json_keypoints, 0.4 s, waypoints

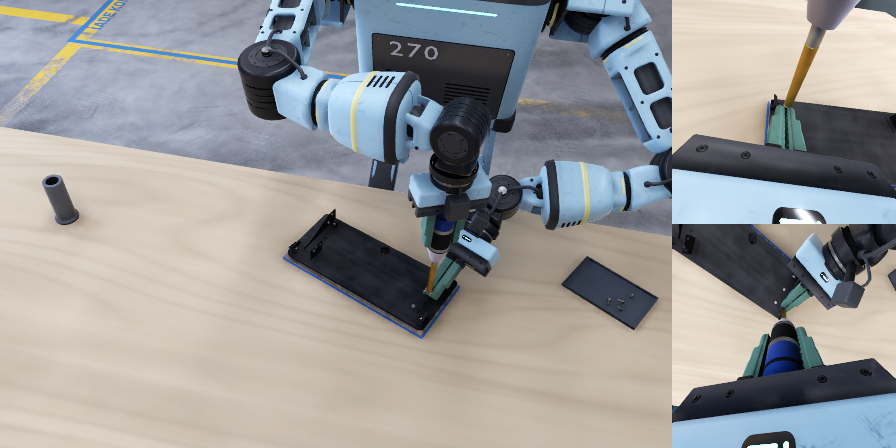R 476 54 211, 2 -1 -100, -44 90 -1, 35. L 465 61 58, 76 -44 -49, -50 -87 0, 2. Base. Camera 1185 43 959, -67 -15 -72, -23 97 1
{"right": {"points": [473.7, 55.1, 331.2, 487.9, 29.5, 211.6, 463.9, 79.1, 210.9]}, "left": {"points": [374.3, 113.1, 115.8, 459.8, 51.2, 57.6, 470.6, 70.1, 57.5]}, "base": [0.0, 0.0, 0.000]}

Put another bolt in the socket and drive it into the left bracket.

{"right": {"points": [476.0, 54.2, 331.4, 491.2, 36.0, 211.6, 463.1, 71.5, 211.2]}, "left": {"points": [374.0, 112.9, 116.4, 459.3, 50.6, 58.3, 470.6, 70.4, 58.2]}, "base": [0.0, -0.2, 0.000]}
